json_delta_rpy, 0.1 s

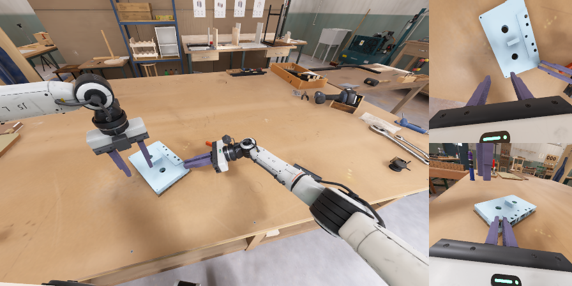R 510 171 53, -15 93 -34, 99 16 0, 11. L 410 298 139, 0 0 -100, 64 -77 0, 58. Base. Camera 152 11 524, 72 10 -68, 13 -99 0

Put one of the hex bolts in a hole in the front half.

{"right": {"position": {"x": 1.4, "y": -1.5, "z": -0.6}, "rotation": {"roll": 3.4, "pitch": 0.6, "yaw": 0.2}, "grip": 0.05}}
